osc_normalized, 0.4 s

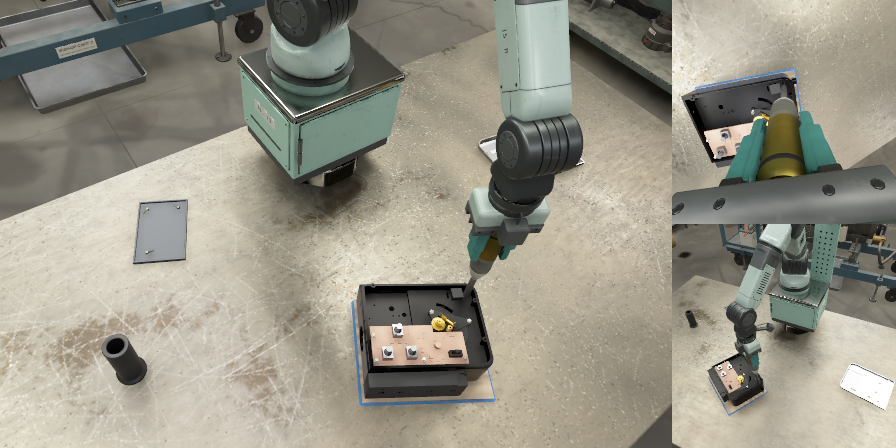R 471 -14 216, 2 7 -100, 52 85 7, 34. Camera 662 -489 829, -46 40 -80, 57 82 8

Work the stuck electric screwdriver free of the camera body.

[0.000, 0.000, 0.000, 0.000, 0.000, 0.000, 0.50]
